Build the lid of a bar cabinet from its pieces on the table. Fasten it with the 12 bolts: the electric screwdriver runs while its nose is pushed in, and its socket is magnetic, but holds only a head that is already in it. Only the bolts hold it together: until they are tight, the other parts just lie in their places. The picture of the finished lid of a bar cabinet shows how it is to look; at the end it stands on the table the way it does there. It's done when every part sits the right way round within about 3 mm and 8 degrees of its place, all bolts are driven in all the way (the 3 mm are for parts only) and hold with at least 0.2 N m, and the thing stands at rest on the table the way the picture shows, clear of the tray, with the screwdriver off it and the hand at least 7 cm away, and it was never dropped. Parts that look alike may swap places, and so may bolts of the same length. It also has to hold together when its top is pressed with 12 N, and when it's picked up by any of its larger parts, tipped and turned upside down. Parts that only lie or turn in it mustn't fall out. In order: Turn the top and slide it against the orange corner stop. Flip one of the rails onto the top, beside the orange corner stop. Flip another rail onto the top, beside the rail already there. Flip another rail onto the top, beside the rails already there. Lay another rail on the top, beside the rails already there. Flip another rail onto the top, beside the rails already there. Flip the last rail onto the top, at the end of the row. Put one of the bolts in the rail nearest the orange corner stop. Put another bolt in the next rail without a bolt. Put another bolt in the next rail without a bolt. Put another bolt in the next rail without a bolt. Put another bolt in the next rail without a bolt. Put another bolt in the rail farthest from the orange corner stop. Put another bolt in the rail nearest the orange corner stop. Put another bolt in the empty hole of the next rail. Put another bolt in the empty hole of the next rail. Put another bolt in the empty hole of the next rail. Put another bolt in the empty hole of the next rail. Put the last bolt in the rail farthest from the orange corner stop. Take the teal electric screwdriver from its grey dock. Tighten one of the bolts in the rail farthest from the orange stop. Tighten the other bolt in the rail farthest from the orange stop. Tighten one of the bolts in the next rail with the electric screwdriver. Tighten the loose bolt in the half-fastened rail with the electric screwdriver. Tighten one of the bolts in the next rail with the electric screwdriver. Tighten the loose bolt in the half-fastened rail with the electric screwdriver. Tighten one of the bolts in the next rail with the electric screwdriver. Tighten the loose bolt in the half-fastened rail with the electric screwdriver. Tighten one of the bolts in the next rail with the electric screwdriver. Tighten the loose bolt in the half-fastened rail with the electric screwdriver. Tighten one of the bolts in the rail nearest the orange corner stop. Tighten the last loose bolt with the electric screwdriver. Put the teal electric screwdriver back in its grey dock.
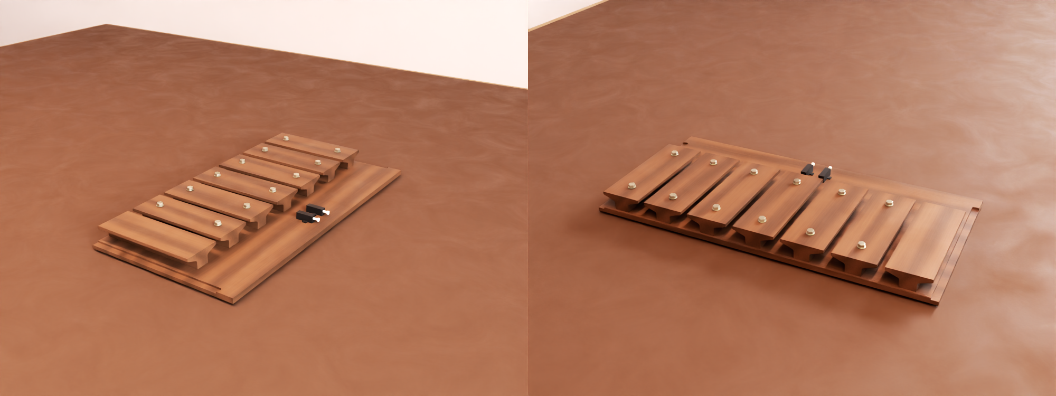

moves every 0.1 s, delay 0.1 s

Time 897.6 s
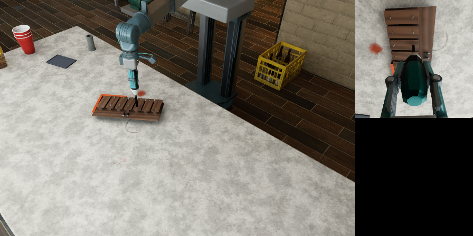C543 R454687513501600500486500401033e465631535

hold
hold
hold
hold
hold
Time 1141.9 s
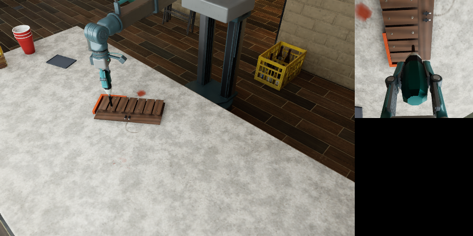C543 R423690517502600499486499401033e437633538

R500505500
R500505500
R500506500
hold
hold
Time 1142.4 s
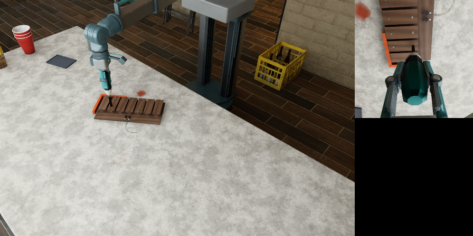C543 R423691517501600498486498401033e437634538

R500503500
hold
hold
hold
hold
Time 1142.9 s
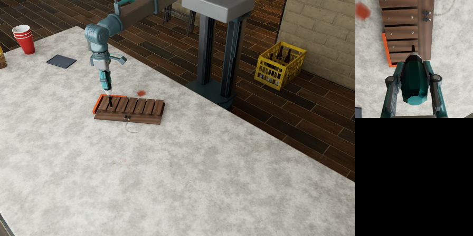C543 R423691517501600498486498401033e437634538

hold
hold
hold
hold
hold
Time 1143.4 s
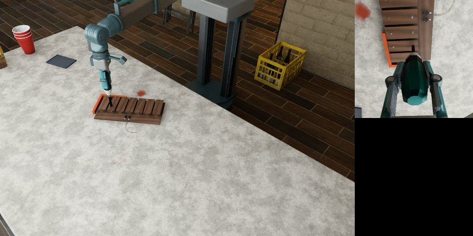C543 R423691517501600498486498401033e437634538

hold
R500503500
R500504500
hold
R501505500
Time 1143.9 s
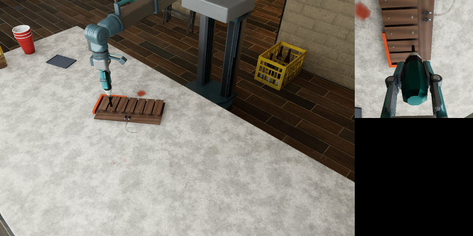C543 R423691517501600498486498401033e437634538

hold
R500505500
R500505500
hold
R500505500
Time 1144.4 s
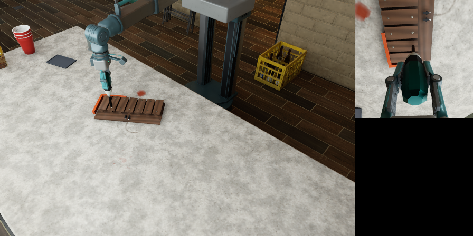C543 R423692517501600498486498401033e437635538

hold
R500506501
hold
hold
R500506500
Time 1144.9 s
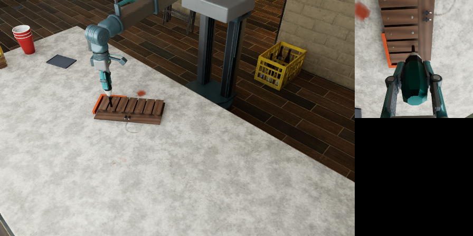C543 R423692517501600498486498401033e437635538

hold
R500506500
R500506500
R500507500
hold
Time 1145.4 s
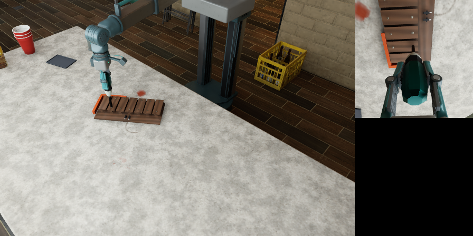C543 R423692517501600498486498401033e437635538

hold
R500507500
R500508500
hold
R500509500
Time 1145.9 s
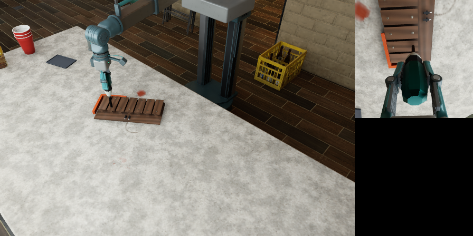C543 R423693517501600498486498401033e437636538

hold
hold
R500510500
hold
R500510500
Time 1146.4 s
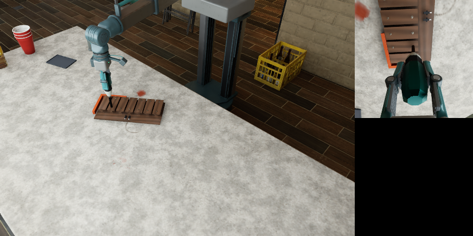C543 R423693517501600498486498401033e437636538

hold
hold
R499510500
hold
hold
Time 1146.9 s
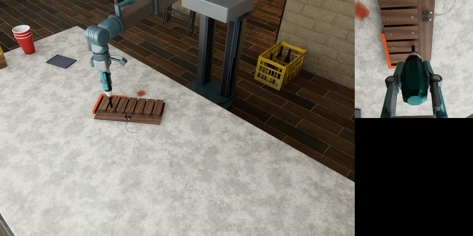C543 R423693517501600498486498401033e437636538

R500510500
hold
hold
hold
hold
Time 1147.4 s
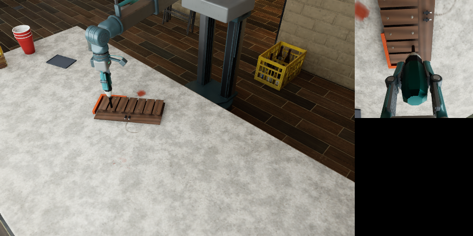C543 R423693517501600498486498401033e437636538

hold
hold
hold
hold
hold
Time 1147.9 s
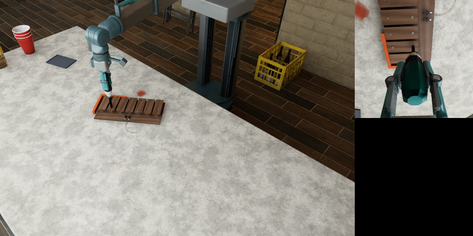C543 R423693517501600498486498401033e437636538

hold
hold
hold
hold
hold
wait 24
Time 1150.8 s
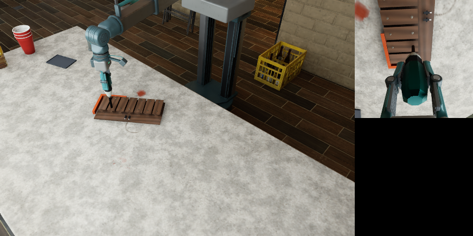C543 R423693517501600498486498401033e437636538

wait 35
R500507500
R500501499501500500500
R500496500500500500500
R497496507495500498500
R494499515488500495500
R492502523483500493500
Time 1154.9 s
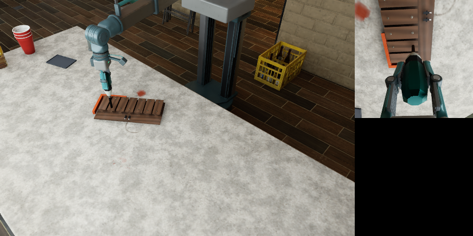C543 R423692517501600497486497401033e437635539

R491503526481500493500
R492504526481500493500
R491506525481500493500
R491508525481500492500
R492508522483500493500
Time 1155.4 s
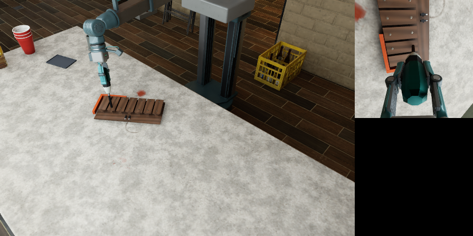C543 R420694527511594469484471406033e430639563

R494505515488500495500
R498501508
R499496503
R500495501
R500495501
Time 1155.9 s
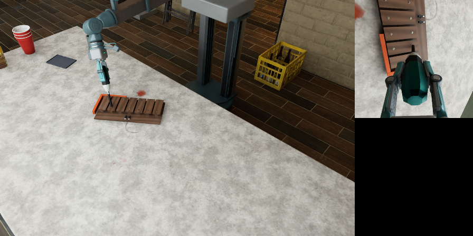C543 R418696533518587454482457411033e425645576

hold
hold
hold
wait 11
R499493503
R497484506501500500500
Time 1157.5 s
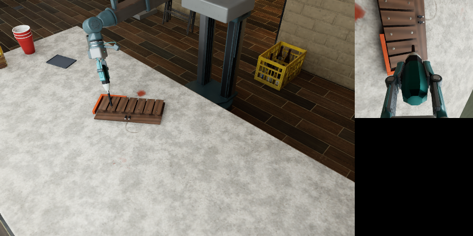C543 R418695533517587454482457411033e425644576

R492474518502501500500
R487468533504501501500
R483468547505502501500
R480470555505502501500
R478474559506502501500
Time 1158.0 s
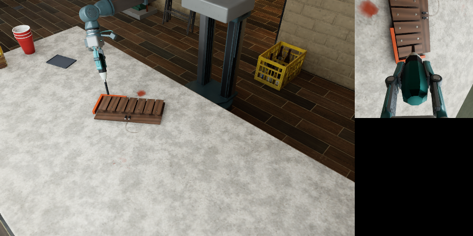C543 R413684544516589458481461410033e423635583

R477477562506502501500
R476480563507502502500
R477483564507502502500
R477486563507502502500
R477487563507503502500
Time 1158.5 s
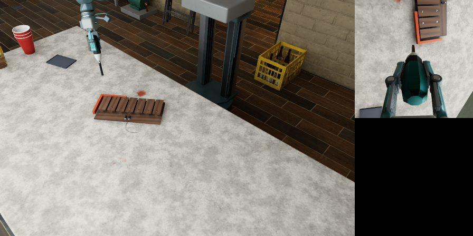C543 R404675570513593466479469407033e417624602

R476488563507503501500
R476487563507503502500
R475489564507502502500
R475490565507502502500
R475491564507502502500
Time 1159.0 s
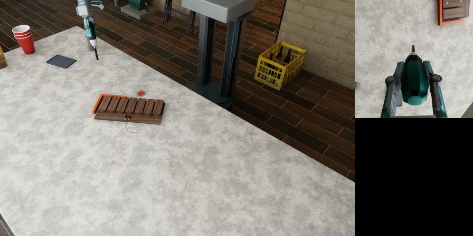C543 R394671597509596475476478405033e411619621

R476492564507503502500
R476493563507503502500
R477493564507503502500
R477494564507503502500
R478496564507503502500
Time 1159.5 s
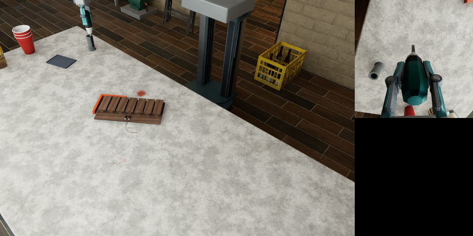C543 R383667627506599485473487405033e403614644

R477498564507502502500
R476498564507502502500
R476500563507502503500
R476502562507503503500
R481507551506502502500
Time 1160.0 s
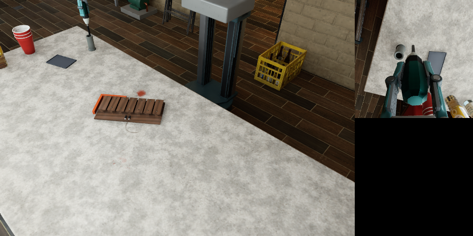C543 R373667653502600495470496405033e396614662

R486512536504502501500
R493512519503501501500
R497508508
hold
hold
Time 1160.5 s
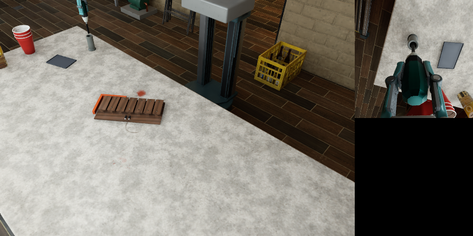C543 R369671663501600499468499405033e393617668

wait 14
R500503500
R500512500
R500523500
R500532500
R500539500
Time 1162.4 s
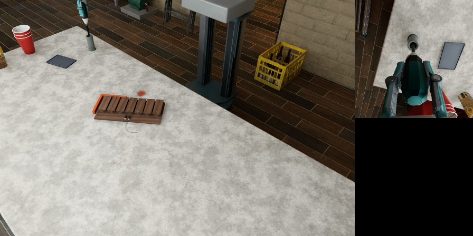C543 R369675663500600499468499405033e393620668

R500541501
R500539501
R500532501
R501523500
R501516500
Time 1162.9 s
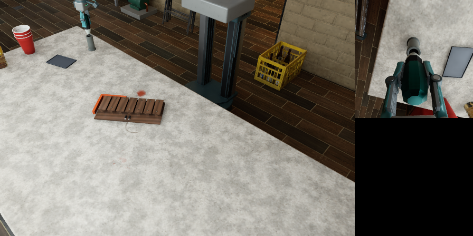C543 R369691663501600499468499405033e393634668

R501510500
hold
R500501500
hold
hold
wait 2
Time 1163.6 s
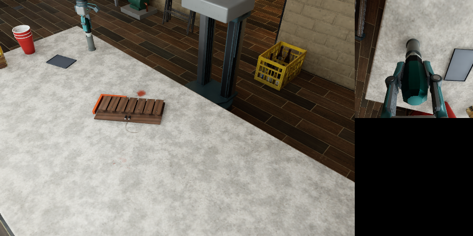C543 R369696663500600499468499405033e393639668

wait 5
R501500500500500500523
hold
hold
R500500500
hold
hold
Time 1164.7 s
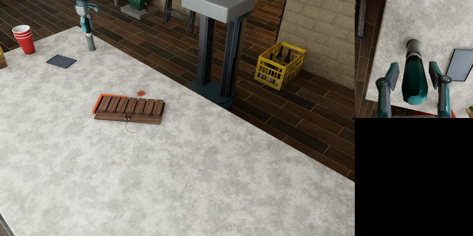C543 R369696663500600499468499405056e394639669

R500496500
R500489500
R500478499
R500467499
R500459499
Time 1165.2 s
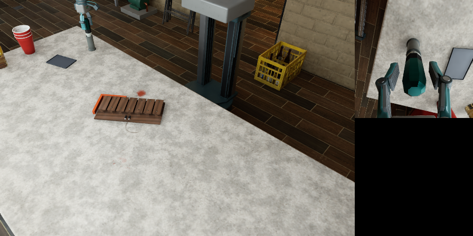C543 R369692663500600499468499405056e394636668

R501456500
R501458500
R501467500
R500478500
R499488500
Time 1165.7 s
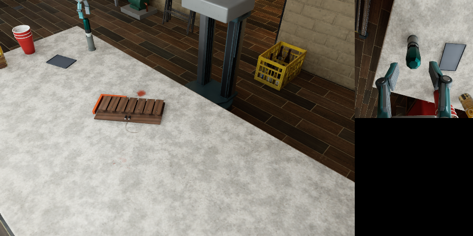C543 R370675663500600499468499405056e394622668

hold
hold
hold
hold
hold
